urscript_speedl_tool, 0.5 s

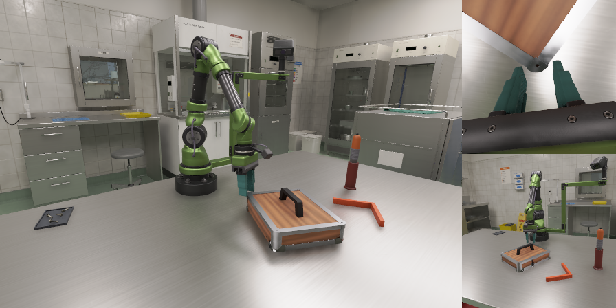R 57 320 771, 7 100 -5, -54 0 -84, 38. Camera 386, 0 25 97, 100 -1 0

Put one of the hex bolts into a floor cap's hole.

speedl(in_tool([-0.001, 0.004, -0.019, 0.00, 0.00, -0.04]), a=5)
rq_move(221)
